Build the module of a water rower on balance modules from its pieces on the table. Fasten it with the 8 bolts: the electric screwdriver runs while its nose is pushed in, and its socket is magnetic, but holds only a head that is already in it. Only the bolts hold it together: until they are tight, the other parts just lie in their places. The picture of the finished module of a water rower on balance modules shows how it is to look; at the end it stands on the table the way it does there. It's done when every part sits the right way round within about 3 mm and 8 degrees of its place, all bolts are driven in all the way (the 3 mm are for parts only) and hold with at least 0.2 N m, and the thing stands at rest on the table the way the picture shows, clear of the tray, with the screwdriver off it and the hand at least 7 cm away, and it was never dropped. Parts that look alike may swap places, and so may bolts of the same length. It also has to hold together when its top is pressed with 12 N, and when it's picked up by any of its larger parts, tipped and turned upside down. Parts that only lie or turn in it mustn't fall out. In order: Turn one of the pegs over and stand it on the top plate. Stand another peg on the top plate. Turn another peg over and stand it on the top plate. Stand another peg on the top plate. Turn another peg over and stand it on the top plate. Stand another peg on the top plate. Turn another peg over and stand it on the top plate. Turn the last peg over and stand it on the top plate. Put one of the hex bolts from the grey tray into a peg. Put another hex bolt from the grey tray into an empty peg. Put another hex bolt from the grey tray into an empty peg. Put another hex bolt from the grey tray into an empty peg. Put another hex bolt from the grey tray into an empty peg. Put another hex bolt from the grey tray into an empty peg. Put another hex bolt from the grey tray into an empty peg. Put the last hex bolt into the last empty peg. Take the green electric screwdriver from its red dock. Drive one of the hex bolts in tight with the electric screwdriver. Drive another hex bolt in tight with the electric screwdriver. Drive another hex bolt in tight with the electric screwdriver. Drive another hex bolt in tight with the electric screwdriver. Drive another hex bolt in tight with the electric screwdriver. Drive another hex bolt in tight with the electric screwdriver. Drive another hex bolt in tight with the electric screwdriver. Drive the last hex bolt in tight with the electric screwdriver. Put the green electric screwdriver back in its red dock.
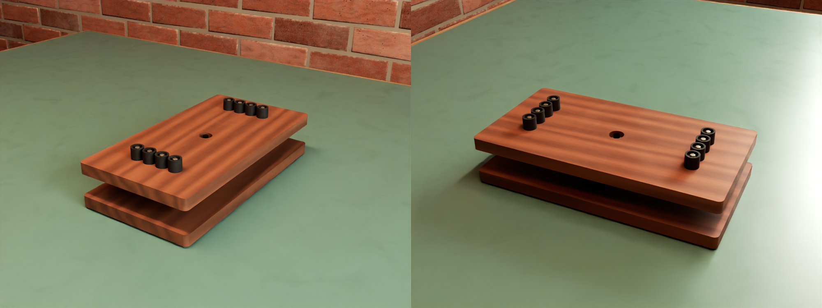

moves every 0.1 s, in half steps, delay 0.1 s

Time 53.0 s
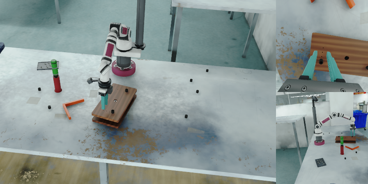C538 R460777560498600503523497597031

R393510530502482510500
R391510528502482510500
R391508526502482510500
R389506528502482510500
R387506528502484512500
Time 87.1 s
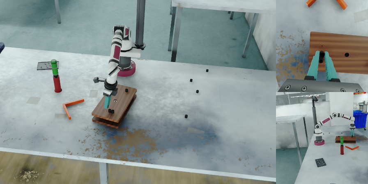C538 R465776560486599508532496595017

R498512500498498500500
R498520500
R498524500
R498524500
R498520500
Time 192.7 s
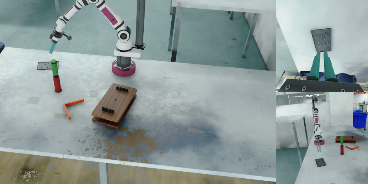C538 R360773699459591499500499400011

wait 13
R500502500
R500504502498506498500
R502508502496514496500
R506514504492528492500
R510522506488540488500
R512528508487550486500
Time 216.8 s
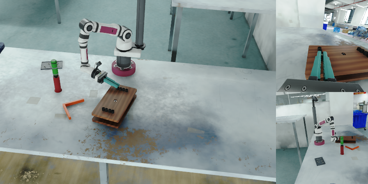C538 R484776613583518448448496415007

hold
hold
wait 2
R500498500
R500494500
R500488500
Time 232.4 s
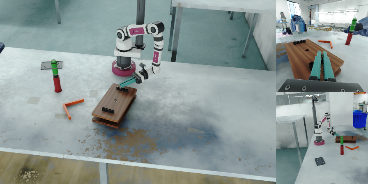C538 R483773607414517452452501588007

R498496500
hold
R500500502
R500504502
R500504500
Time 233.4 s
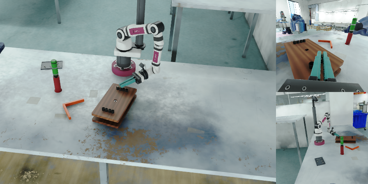C538 R483774608414518453452501588007

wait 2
R500504500
R500506500
R500506500
R500506500
R500506500
R500506500
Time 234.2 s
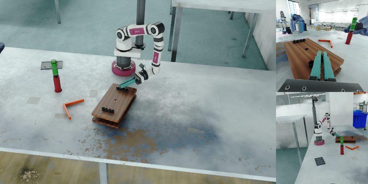C538 R483775608414518453452501588007

hold
hold
hold
hold
hold
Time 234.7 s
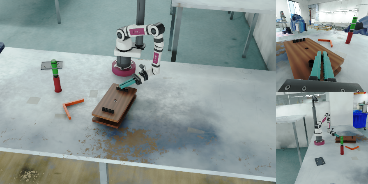C538 R483776608414518453452501588007

hold
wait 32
R500500500500500500514
R500500500500500500504
hold
hold
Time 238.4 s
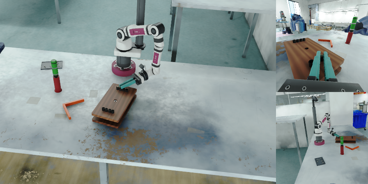C538 R483776608414518453452501588011

hold
hold
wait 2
R500496500
R500490500
R500484502498502500500
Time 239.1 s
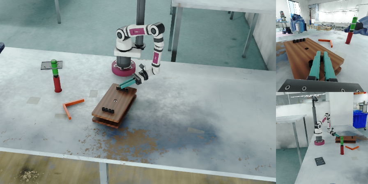C538 R483775608414518453452501588011

R496478508496506500500
R488474514492510500500
R471474525482520499500
R453480536474530499500
R434488548466542499500
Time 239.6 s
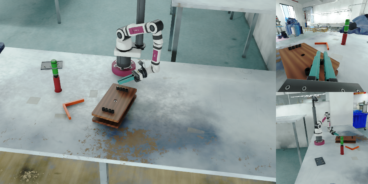C538 R478769612409515461462510592011

R424496557460550499500
R422500561456552500500
R426500561456552500500
R426502559456552500500
R426504557458552498500
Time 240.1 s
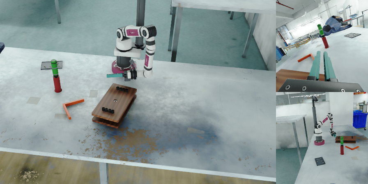C538 R460767626400508494498540591011

R426502559458552498500
R428500561456554500500
R430502562456554502500
R430506562456552502500
R430508562456552502500
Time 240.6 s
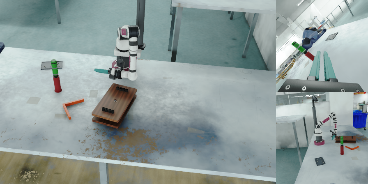C538 R438768645410516541538573556011

R430510564456552502500
R432510560456550504500
R436510556458550506500
R438510552458550506500
R436512550456550506500
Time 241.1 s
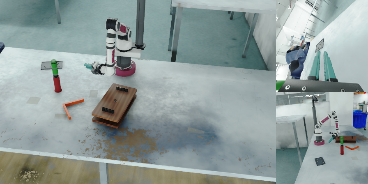C538 R421770663436535568550587502011

R434514550456550508500
R430514550456552508500
R428514549458550510500
R428512549458550510500
R428514547458550510500
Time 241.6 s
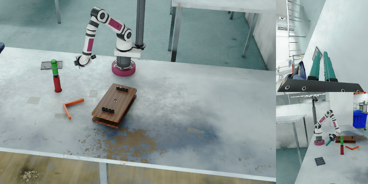C538 R405775678466560573531580449011

R426516547458550512500
R422518547459550515500
R420520547459550515500
R420522547459550515500
R418520545459550515500
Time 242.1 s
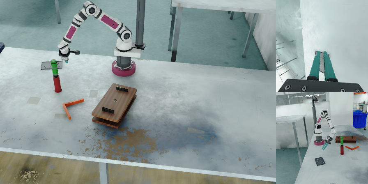C538 R388781690490582556491555417011

R418516545457548514500
R418512543457548514500
R420512543457548514500
R422514543457546516500
R431514540461540517500
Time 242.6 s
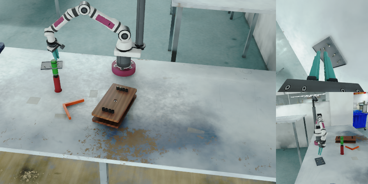C538 R369786701499597524448520417011

R441512534470532513500
R459508523478522509500
R474504513486514507500
R486502505
hold
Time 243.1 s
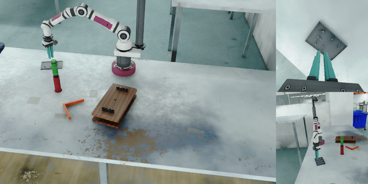C538 R358789706495600504429499429011

R498500500500500502500
hold
R500500500
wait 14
R502502498
R502506498
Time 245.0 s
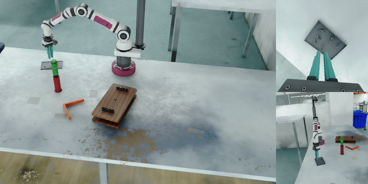C538 R358789706494600503429498429011

R504514494
R506520492500502500500
R508526490
R508528490500502500500
R508528492500502500500
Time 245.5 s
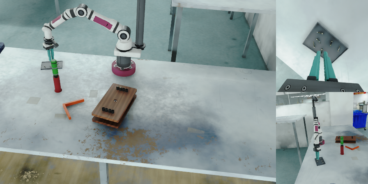C538 R359794704494600504429498430011

R506524494500502502500
R502520498
R502516498
R500512500
R500508500
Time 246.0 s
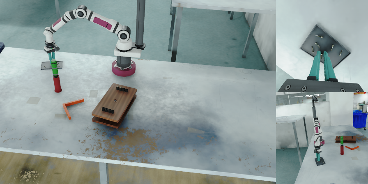C538 R360799703493600504428498431011

R500506500
hold
hold
R500502500500500500490
hold
hold
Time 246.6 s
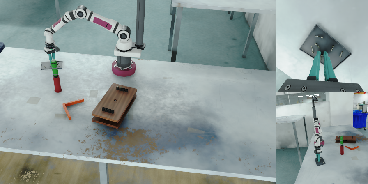C538 R360800703493600504428498431007

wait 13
R500498500
R500494500
R504486494500500498500
R510478488498500496500
R525474475494498494500
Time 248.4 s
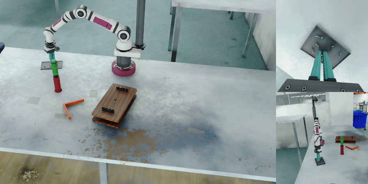C538 R361798702494600504428498431007

R541474459492498490500
R556478440489496486500
R567484424485496481500
R573486417483494479500
R577484417483494477500
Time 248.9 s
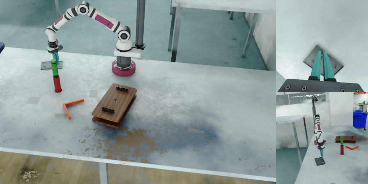C538 R374793688504600495430499429007

R581484417483494477500
R583484417483496479500
R583482417483496479500
R581482415483494479500
R581484415481494477500
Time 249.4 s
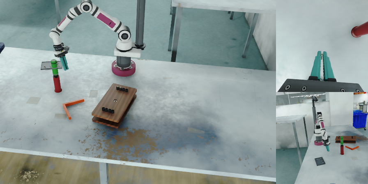C538 R395788667521596482433501425007

R579486415481494479500
R581486415483496479500
R583482413483496479500
R583480415483494479500
R581480417481494479500
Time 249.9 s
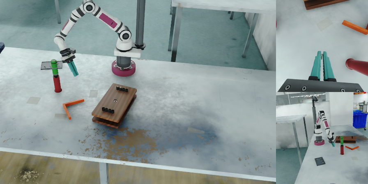C538 R416784645538588470437501422007

R579480421481496479500
R577480423483496479500
R577478423483496479500
R577476423483496479500
R579476421481494479500
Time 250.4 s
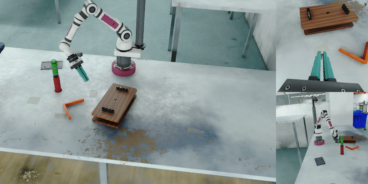C538 R436778624553575461441500419007

R581478419481494479500
R579480417481494477500
R573484417481494475500
R571484413481492471500
R571486411481490469500
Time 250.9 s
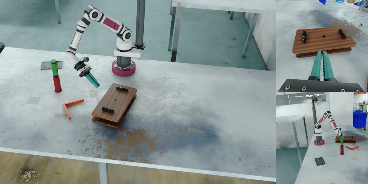C538 R456773603569557455446498416007

R567488410479490467500
R561488412479490465500
R555494422481490469500
R548500434483492473500
R536502451487496480500
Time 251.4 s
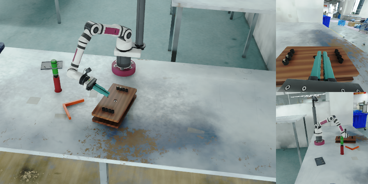C538 R473770582586528457456498410007

R523500467491498486500
R511500480
R504500492
hold
hold
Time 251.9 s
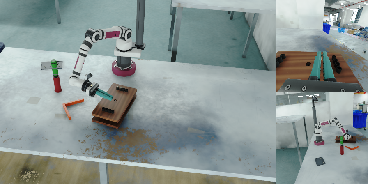C538 R477770575588518457457497410007

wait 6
R500500498
R500500492
R503502482
R505502470
R507502460
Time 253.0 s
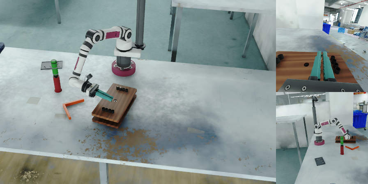C538 R477770573589519458457497410007

R508502452
R508502450
R506504456
R505508466
R503510478
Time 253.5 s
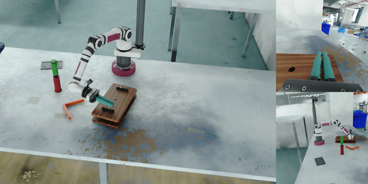C538 R479771561589519458458497409007

R500512488
R500510496
R500510500
R500508500
R500506500
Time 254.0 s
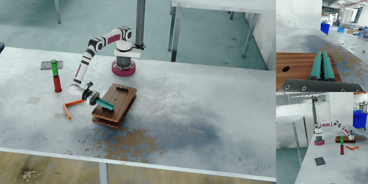C538 R479773559588518457457497410007

R500504500
hold
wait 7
R500502500
R500504498
R500506498
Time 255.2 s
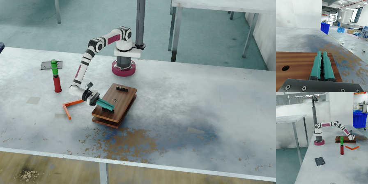C538 R479774559588519457457497410007

R500508500
R500508500
R500506500
R500504500
hold
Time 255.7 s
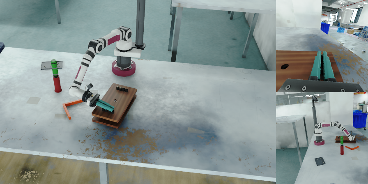C538 R479776559588519457457497410007

hold
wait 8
R500500500500500500514
R500500500500500500504
hold
hold
